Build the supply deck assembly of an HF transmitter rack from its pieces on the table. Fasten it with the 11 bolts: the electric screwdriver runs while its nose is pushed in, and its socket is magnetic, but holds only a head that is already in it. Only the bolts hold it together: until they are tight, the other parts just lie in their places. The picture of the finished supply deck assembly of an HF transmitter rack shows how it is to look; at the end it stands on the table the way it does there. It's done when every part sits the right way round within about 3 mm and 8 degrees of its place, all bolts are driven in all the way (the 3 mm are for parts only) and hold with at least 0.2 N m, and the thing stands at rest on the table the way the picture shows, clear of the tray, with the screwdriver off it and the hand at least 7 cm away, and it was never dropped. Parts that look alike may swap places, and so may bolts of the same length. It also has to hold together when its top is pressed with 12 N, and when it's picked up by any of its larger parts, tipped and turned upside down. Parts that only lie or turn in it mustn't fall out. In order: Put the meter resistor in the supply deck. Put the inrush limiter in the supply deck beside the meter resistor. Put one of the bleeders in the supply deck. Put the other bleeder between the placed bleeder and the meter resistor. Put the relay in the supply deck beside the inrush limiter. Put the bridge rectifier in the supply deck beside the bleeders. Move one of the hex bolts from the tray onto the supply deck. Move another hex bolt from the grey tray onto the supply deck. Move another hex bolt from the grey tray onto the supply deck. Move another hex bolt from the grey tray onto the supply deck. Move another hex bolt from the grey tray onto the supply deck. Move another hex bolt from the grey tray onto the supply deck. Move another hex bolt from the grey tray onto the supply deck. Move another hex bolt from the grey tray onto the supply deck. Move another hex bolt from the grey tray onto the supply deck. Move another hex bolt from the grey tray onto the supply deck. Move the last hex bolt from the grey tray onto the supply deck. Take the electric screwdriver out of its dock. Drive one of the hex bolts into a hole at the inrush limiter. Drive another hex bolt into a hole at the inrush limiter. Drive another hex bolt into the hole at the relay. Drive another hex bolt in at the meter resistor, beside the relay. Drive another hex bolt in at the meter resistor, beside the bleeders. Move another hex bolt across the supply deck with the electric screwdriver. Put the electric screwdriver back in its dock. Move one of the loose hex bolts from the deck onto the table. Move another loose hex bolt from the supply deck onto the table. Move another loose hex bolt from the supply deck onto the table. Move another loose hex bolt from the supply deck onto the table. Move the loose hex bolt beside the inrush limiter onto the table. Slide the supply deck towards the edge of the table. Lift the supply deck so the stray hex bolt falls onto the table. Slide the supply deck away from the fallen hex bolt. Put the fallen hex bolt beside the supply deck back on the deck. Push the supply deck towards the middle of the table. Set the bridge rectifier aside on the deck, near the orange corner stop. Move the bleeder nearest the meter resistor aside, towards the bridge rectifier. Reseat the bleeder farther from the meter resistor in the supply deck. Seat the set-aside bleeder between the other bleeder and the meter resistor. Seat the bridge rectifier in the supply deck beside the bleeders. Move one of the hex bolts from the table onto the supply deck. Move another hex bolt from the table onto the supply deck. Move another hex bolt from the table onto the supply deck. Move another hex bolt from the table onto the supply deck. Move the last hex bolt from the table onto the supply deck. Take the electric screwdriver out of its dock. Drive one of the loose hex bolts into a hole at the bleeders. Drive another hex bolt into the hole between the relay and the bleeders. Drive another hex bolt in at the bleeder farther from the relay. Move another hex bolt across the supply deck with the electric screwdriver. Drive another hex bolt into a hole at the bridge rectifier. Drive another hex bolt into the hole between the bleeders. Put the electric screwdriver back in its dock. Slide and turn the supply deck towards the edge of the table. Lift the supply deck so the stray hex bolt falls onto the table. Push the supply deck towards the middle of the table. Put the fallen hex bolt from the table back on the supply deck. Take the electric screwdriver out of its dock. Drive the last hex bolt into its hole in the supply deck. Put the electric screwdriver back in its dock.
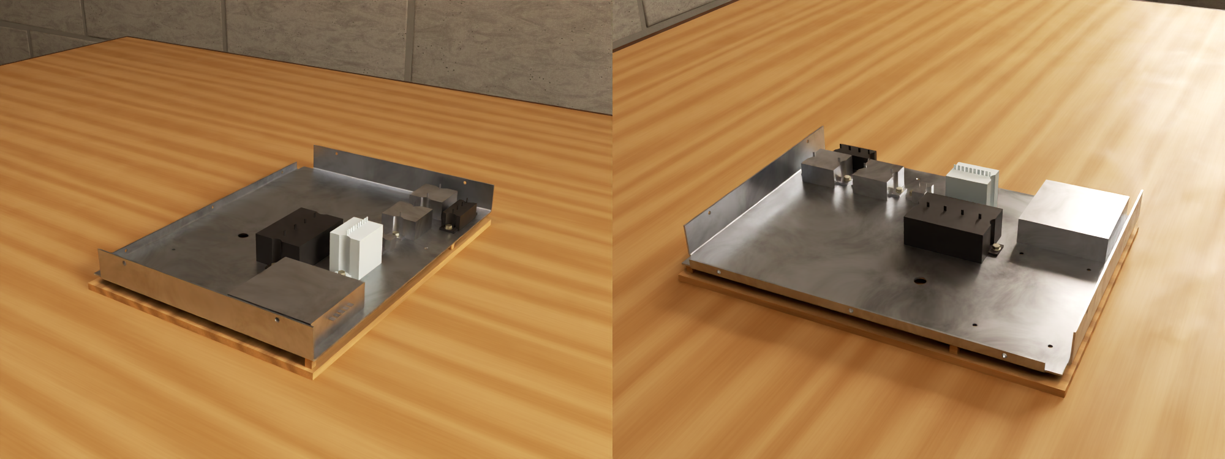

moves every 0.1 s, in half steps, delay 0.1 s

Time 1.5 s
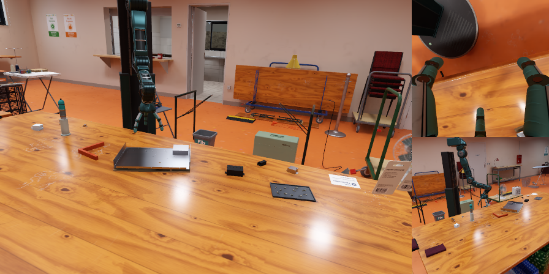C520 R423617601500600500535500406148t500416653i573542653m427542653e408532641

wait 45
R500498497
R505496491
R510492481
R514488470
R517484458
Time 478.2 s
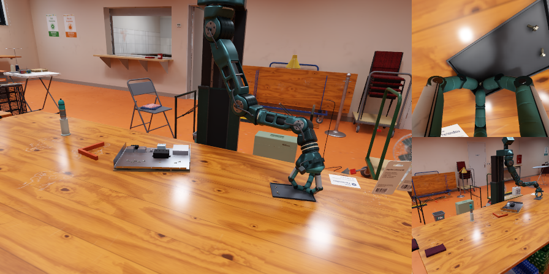C520 R600626458501600499464501593011t500487636i512507636m489507635e546561519

Rt500504500i496498500m503498501
R498506504501496502500t500499500i501500500m503498501
R497506503m504498501
Rm504498500
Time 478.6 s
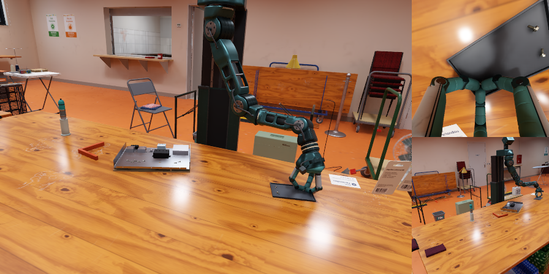C520 R600626458500600500462501592004t500489636i510506636m493504636e546561520

Rt500502499i497498499m501500499
Rt500505498i494497497m503499497
Rt500504498m502499497
hold
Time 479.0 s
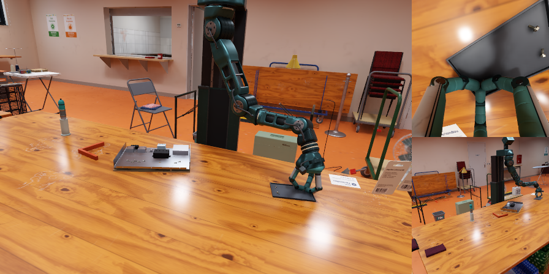C520 R600626458500600500462500592002t500490636i509505636m495503635e545561520

R498504501498498501500
Rm502499499
hold
R498502501
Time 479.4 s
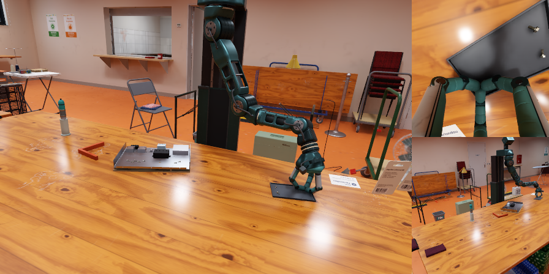C520 R600626458500600499461501592001t500490635i509505635m495503635e545561520

R498498501t500503498i495498497
R498488501t500504498i495497497m503498498
R500472500t500504498i494497496m504498497
R500454500
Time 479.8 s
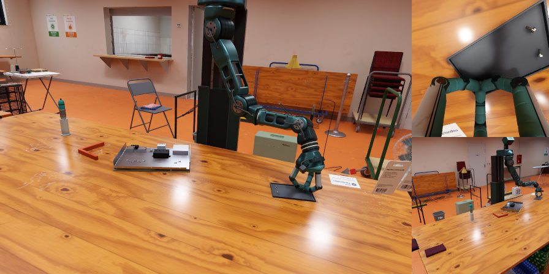C520 R600624458500600499461501592000t500491635i508505635m495503635e545561520

R499446498500502500500t500504498m505497497
R499446498
R500520500500500500500
R501542502500498500500
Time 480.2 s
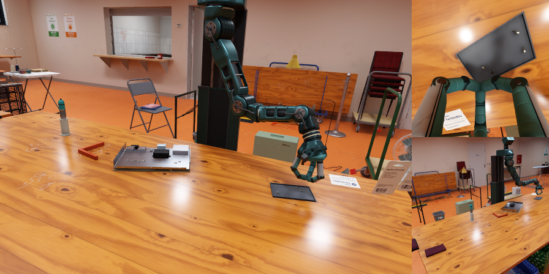C520 R600614458500600498462502592000t500492635i508504635m495503635e545561520

hold
hold
hold
hold
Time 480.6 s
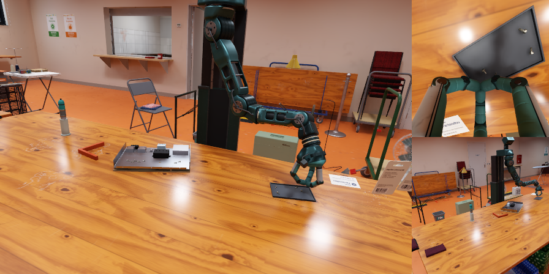C520 R600620458500600499461501592000t500492635i508504635m495503635e545561520

hold
R499494498
R496480498503502500500
R494464499
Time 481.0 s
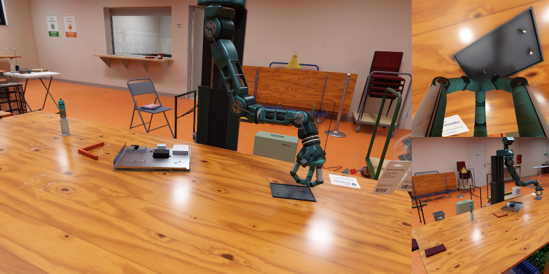C520 R600619458500600499461501592000t500492635i508504635m495503635e545561520

R494454499
R497460500
R500474500
R501486502
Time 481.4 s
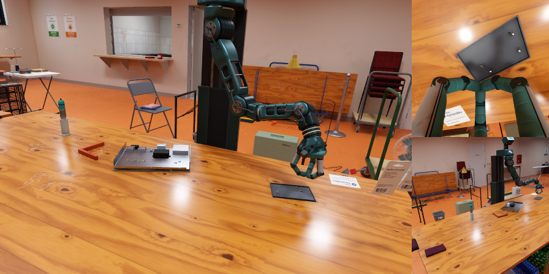C520 R599611458500600500462500592000t500492635i508504635m495503635e545561520

hold
hold
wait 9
R500500500500504500500
R497500500500510500500
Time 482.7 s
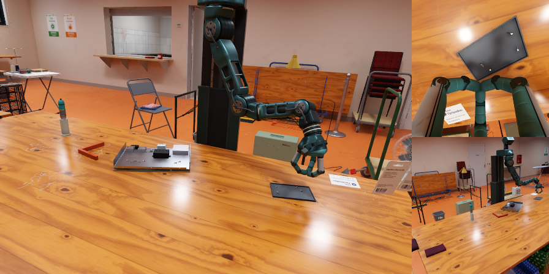C520 R599610458500600500462500592000t500492635i508504635m495503635e545561520

R494502499500520500500t500503498m504498497
R488502502498534501500t500500499i499499498m500500498
R483500504498550501500t500495501i504502501m494503501
R478498505500562500500t500493501i506503501m492505501
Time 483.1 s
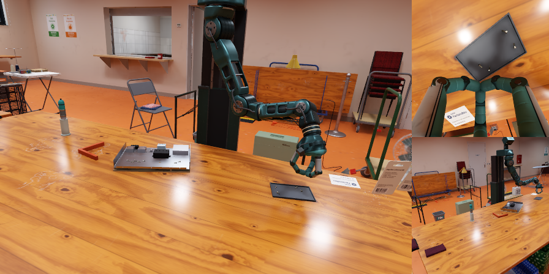C520 R598610458500600500476500597000t500491635i508504635m494503635e546561520

R477498504500566500500m493504502
R480498504500560500500
R484500503501550502500
R488500502501534502500
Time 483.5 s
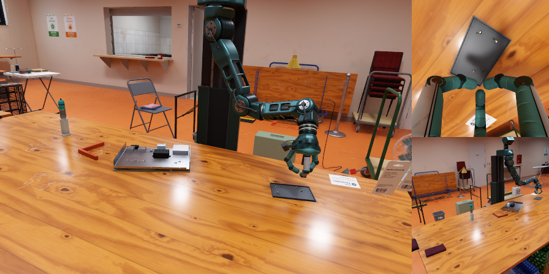C520 R593610459500600500520500598014t500485636i513508636m487508636e547560520

R494500499498520501500
hold
hold
hold
